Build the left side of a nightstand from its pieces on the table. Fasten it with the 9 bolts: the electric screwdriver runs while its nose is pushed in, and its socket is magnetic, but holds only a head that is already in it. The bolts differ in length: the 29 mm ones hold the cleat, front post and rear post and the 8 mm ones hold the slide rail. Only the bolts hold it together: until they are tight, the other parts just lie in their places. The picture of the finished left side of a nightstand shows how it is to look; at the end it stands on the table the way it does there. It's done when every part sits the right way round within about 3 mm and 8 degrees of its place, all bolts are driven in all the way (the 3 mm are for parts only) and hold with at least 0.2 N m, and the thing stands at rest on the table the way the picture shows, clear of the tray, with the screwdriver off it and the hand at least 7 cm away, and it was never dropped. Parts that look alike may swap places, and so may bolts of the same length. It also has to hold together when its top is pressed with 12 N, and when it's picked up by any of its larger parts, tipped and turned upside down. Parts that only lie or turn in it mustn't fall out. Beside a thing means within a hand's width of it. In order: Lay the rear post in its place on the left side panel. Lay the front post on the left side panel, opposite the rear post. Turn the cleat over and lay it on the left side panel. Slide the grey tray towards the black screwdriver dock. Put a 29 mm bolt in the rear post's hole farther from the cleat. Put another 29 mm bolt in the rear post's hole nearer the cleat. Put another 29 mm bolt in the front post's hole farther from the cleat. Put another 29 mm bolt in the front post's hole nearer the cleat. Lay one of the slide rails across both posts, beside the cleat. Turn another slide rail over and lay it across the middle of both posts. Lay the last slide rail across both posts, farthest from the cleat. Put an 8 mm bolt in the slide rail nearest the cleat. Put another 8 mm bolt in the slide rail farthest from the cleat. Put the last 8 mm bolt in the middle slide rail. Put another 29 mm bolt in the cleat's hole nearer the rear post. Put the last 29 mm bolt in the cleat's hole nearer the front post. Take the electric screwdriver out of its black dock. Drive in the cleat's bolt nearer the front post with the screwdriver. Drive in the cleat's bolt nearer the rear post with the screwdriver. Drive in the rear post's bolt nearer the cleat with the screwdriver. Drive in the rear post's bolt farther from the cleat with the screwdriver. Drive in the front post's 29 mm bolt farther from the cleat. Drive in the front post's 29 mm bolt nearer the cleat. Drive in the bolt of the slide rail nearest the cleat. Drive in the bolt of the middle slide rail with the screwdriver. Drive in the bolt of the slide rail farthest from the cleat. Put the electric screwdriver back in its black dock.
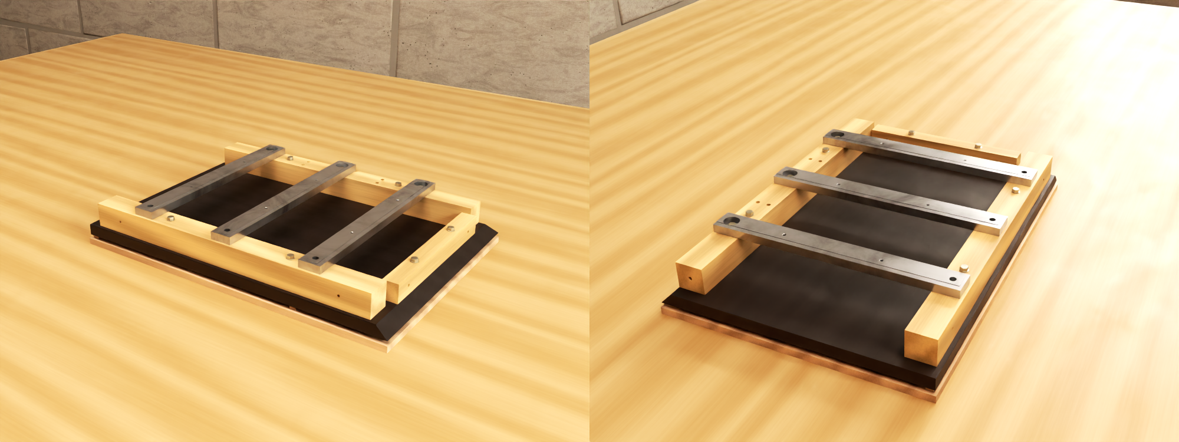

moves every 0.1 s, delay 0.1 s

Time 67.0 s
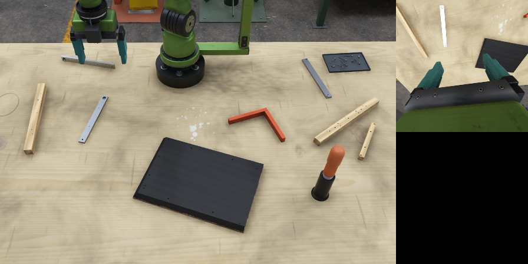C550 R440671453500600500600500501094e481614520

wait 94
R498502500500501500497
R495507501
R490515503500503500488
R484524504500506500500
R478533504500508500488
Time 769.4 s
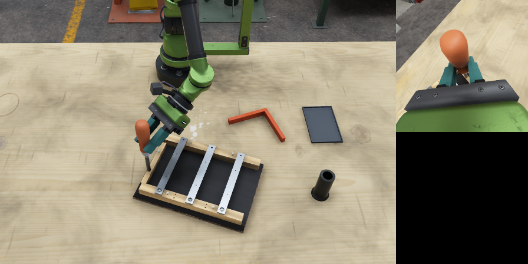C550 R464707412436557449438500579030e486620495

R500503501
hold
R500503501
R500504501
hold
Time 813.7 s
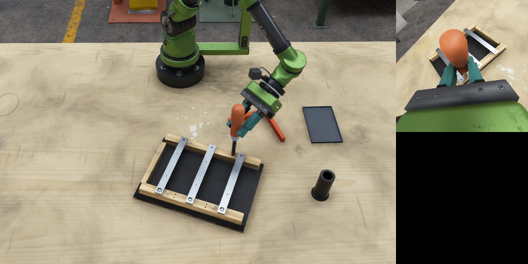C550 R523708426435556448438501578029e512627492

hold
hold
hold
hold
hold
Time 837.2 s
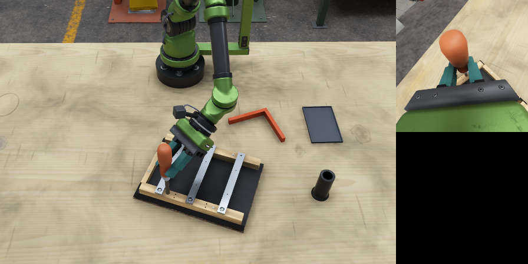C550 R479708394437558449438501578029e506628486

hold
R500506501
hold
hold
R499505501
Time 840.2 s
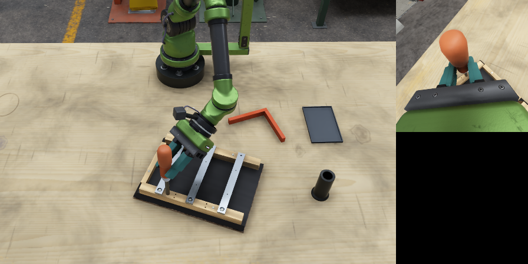C550 R479708394436558449438501578029e506629485

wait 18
R499503501
R499501500
R499496500
R498491500
R497486500
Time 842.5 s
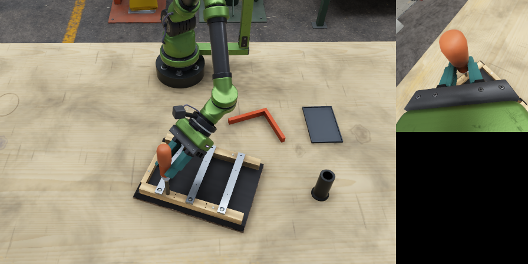C550 R479707394437559449438501578029e506628485

R495481501
R491484503
R485490504
R483495504
R486498504
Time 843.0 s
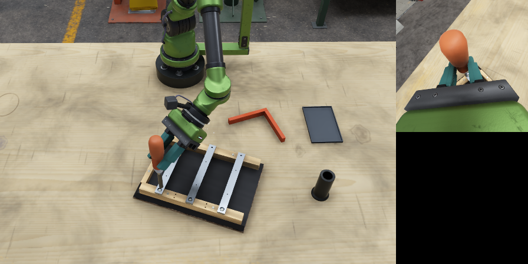C550 R473700395437559450438500578029e502625489

R491500503
hold
hold
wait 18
R500500500
R501501500
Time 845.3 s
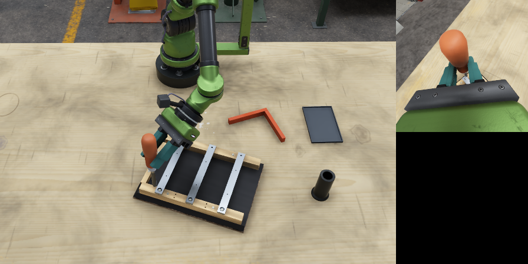C550 R470701396437559450438500578029e501624490

R502502500
R503504500
R504505501
R504505501
R504504500
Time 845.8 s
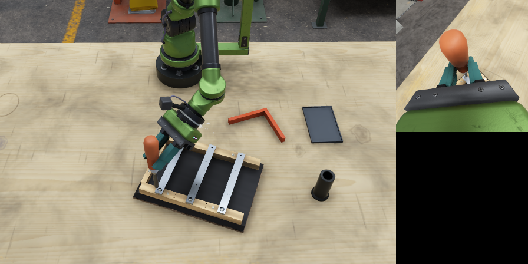C550 R472703396437559450438500578029e502625489

R505504500
R504503500
R503504500
R501504500
R501504501
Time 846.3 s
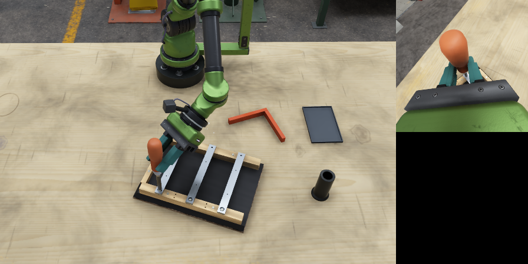C550 R474705396437559450438500578029e503626488

R501503501
R501503500
R501504500
R500505500
hold
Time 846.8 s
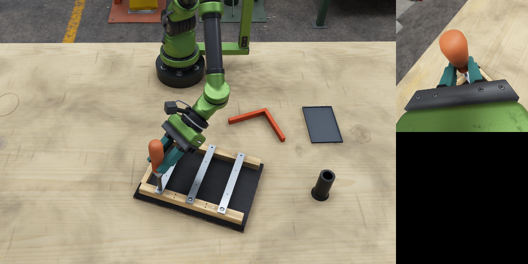C550 R474706396436558450438500578029e504626487

R500504501
R501505501
R500506502
R500506502
R499507503
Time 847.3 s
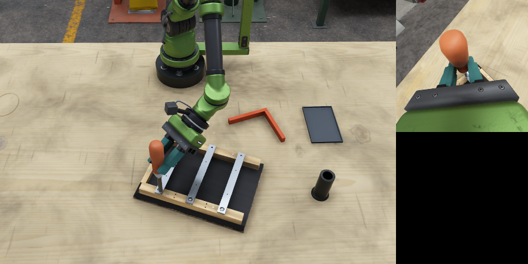C550 R474706396436557448438501578029e504627487

hold
hold
hold
hold
R501505501
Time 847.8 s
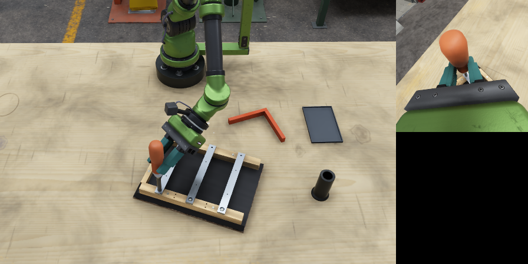C550 R474707396436557449438500578029e504627487

hold
hold
hold
R501505501
hold
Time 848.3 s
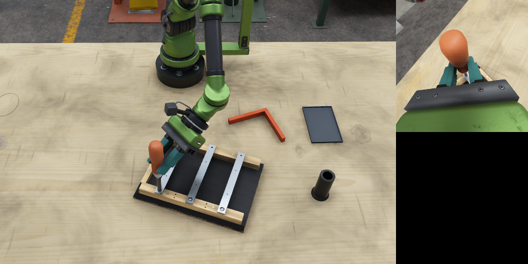C550 R474707396436558449438500578029e504627487

R501506501
hold
hold
hold
R501506501
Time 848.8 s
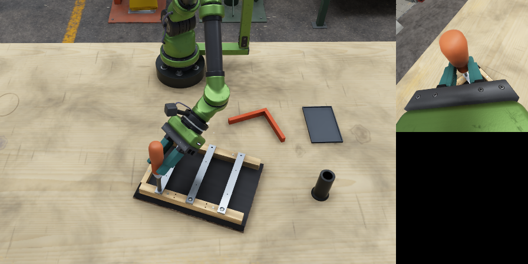C550 R474708396436558449438500578029e504627487

hold
hold
hold
hold
hold
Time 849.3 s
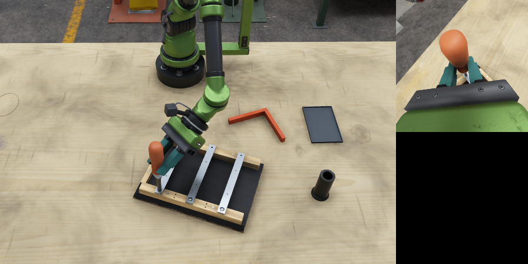C550 R474708396436558449438500578029e504627487

hold
hold
hold
hold
hold
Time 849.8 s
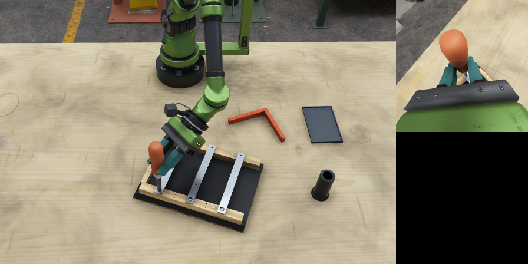C550 R474708396436558449437500578029e504627487

R501505502
hold
hold
hold
R501506501
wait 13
R501505501
R501502500
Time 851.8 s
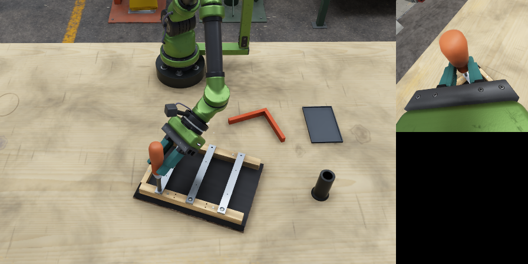C550 R474708396436557449438500578029e505627486

R501499500
R501494499
R502488498
R504482497
R509482496
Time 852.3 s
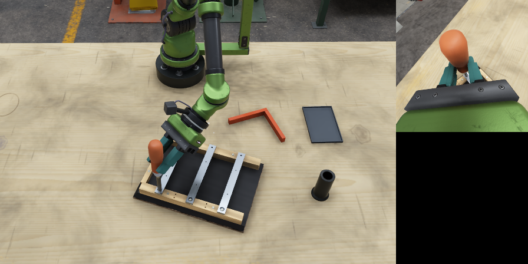C550 R474705395437559450438500578029e504626487

R517487493
R526492489500500500500
R531498487
R530501489500500499500
R523502492
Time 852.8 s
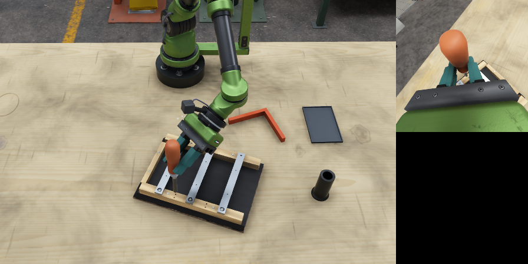C550 R487700390437560450438500579029e507629485

R514501495
hold
hold
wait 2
R500499500
hold
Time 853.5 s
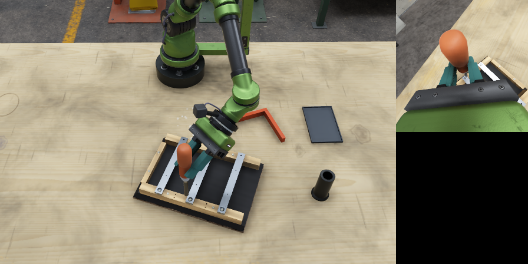C550 R491701389437560450438501578029e509630484

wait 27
R501500500
R502501500
R503503500
R504504500
R504505500
R503504500
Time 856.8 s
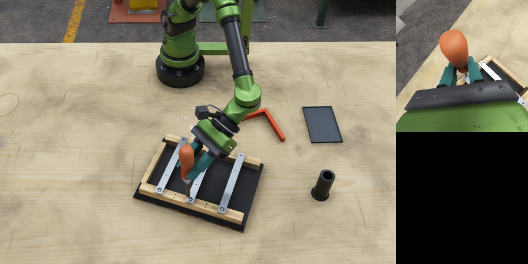C550 R492702389437560450438501578029e509631484

R503504500
R503504500
R502505500
R501505500
R501504500
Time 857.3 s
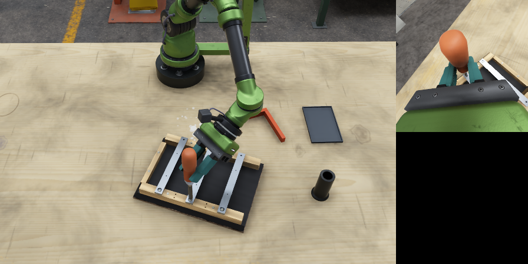C550 R494705389437560450438501578029e511632482

R501503500
R500503501
R500505501
R501505501501500500500
hold
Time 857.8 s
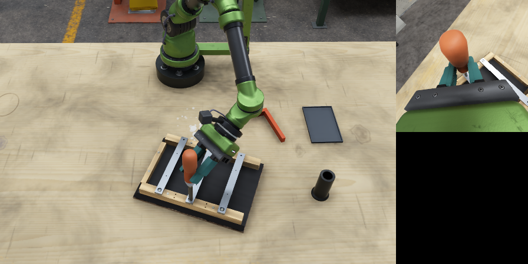C550 R494706389437559450438501578029e511632482

R500504501
hold
R499505502
R500505502
R501506502
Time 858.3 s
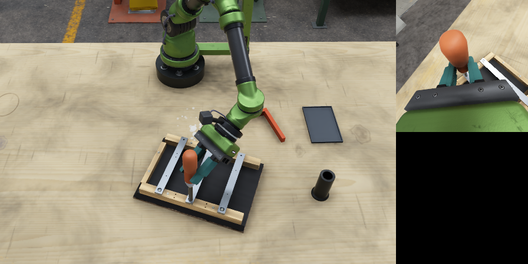C550 R494706389437559449438501578029e512633482

hold
hold
R502505502
hold
hold
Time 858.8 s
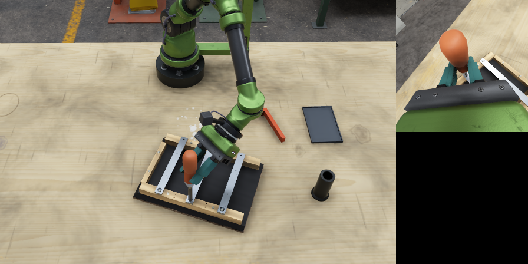C550 R494707389436558449438501579029e512633482

hold
hold
hold
hold
R501506502
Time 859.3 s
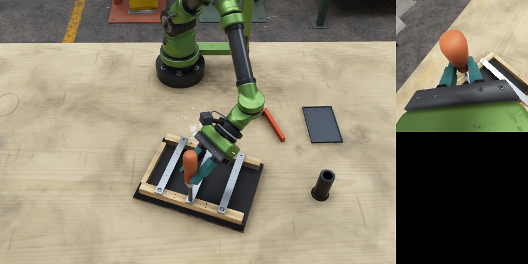C550 R494707389436558449438501579029e512633482

hold
hold
R502506502
hold
hold
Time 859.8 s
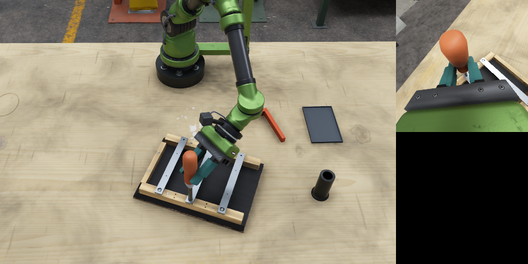C550 R494708389436558449438501579029e512633482

R501506501
hold
hold
hold
R502506502
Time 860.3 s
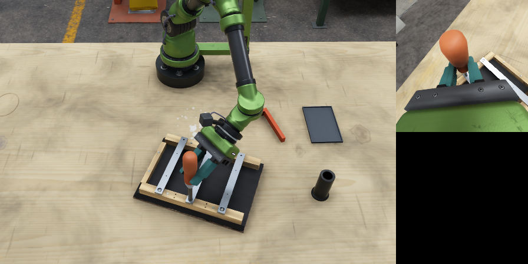C550 R494708389436559450438500579029e512633482

hold
hold
R501506502
hold
R501506502
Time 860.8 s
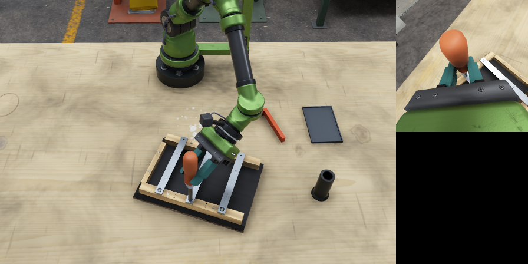C550 R494708389437558449437500578029e512633482

hold
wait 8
R501504501
R501502500
R500498500
R500493500
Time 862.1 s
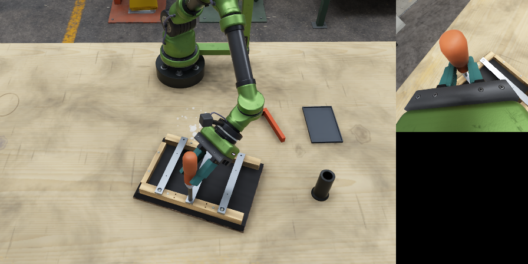C550 R494708389436559450438500579029e512633482

R501487500
R503480499
R511482496
R521488492
R531495489
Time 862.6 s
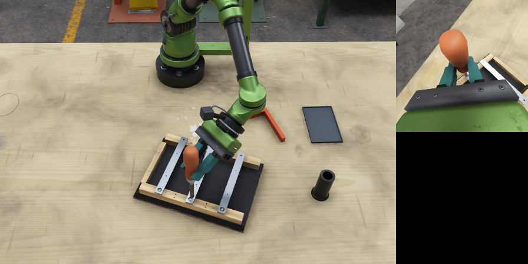C550 R497700388437560450438500579029e512633482

R536499487
R532502488
R522502492
R511501495
R505500498
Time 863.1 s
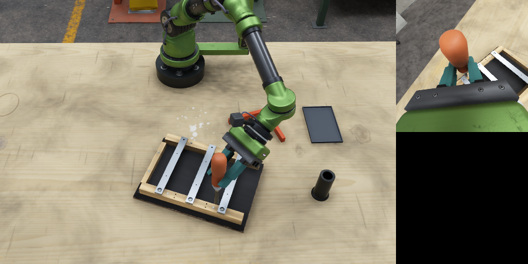C550 R511701382437560451438500579029e518640478

hold
hold
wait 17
R500500500
R500501499
R501503499
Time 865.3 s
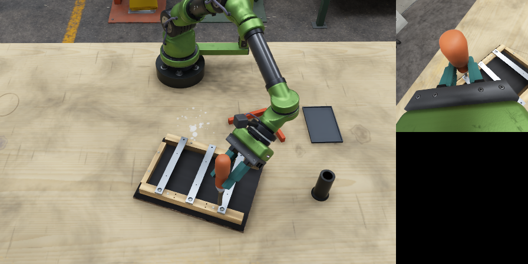C550 R512701382437560450438500578029e519641477

R502504500
R503504500
R503504500
R503504500
R503504500
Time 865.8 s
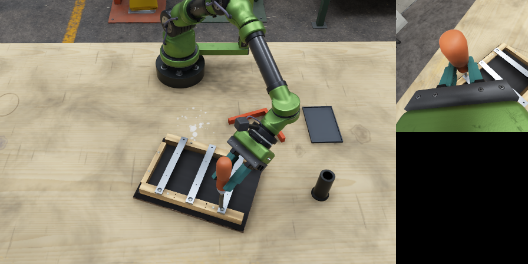C550 R513703382437560450438500578029e519642477

R502503500
R501503501
R500503501
R500503501
R500503501
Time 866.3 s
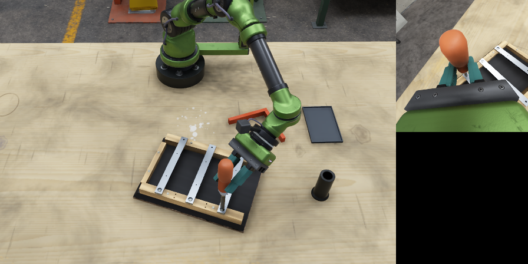C550 R514706382437560450438500578029e520643476

R501502500
R501503500
hold
R501504501
hold
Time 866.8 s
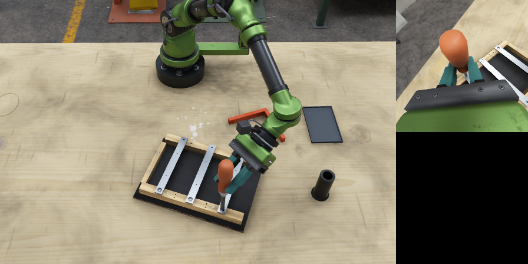C550 R514706382437559450438500579029e520643476

R501505501
R501505501
R501506501
R500506501501500499500
hold
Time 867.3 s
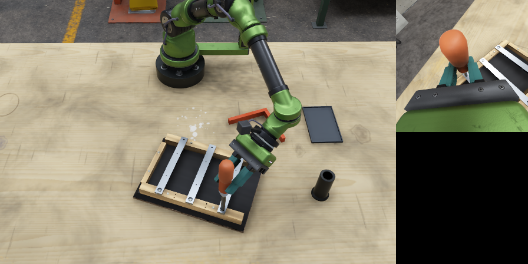C550 R514707382437559450438501578029e521643476

R499505501
hold
hold
hold
hold
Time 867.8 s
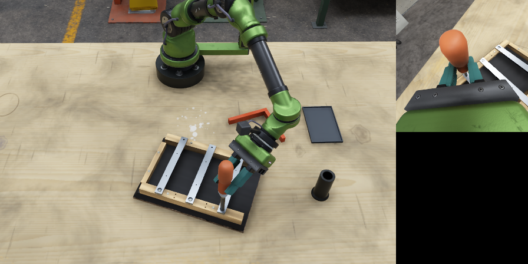C550 R514707382437559450438501578029e521643476

hold
R501505501
R501506501
R501506502
R501506502
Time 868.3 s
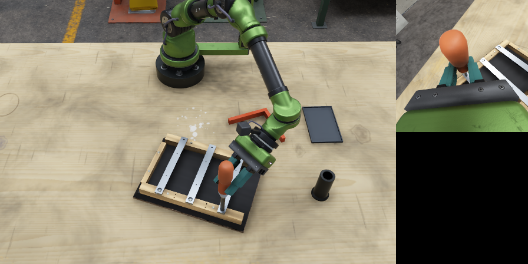C550 R514707382437559450438501578029e521643476

R501506502
hold
R501507501
hold
hold
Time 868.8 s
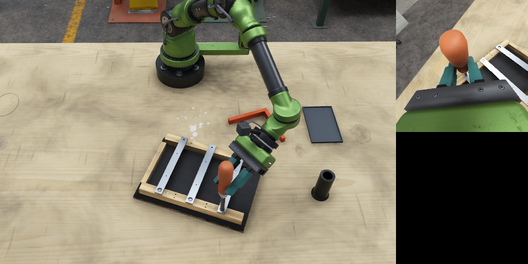C550 R514708382437559450438500578029e521644476

hold
hold
R501506502
hold
hold
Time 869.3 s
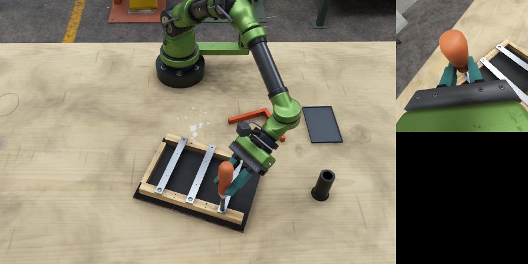C550 R514708382437559450438501578029e521644476

R501506501
R501507501
hold
hold
hold
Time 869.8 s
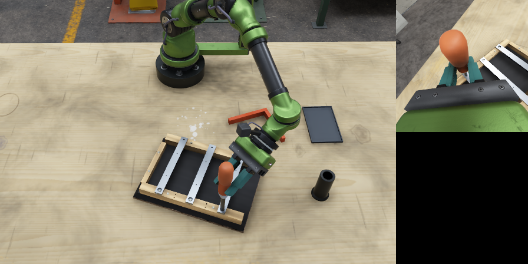C550 R514708382437559450438500578029e521644476

hold
hold
hold
R501506502e503502501
hold
